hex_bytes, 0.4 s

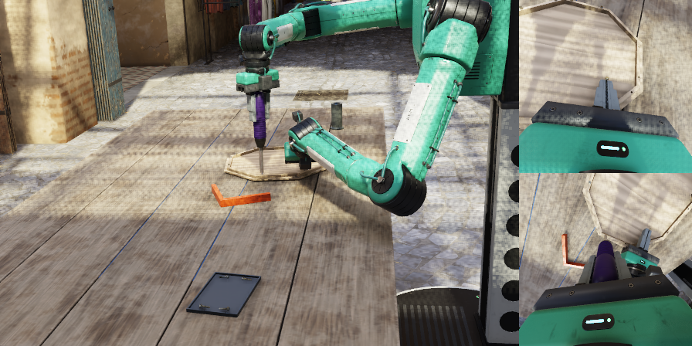R -21 402 1742, -1 100 -1, 81 1 58, 33. L 100 569 1806, 0 64 77, 100 0 -1, 2. Base. Camera 589, -2 31 95, 100 5 0

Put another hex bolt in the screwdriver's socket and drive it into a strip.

800800800800800800C98800800800800800800FFF800800800
